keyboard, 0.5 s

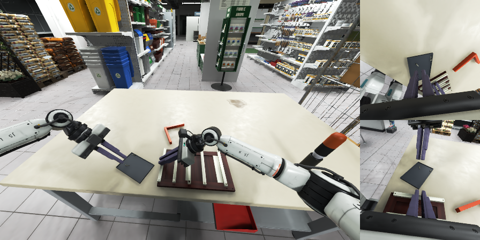R -80 481 318, -75 66 5, 6 0 100, 9. L -255 459 313, 57 82 -1, 37 -24 90, 11. Base. Head 4 38. Camera 519, 0 61 79, 100 0 0

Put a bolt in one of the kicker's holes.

L> d2 f3 w1 k12 q16 l4
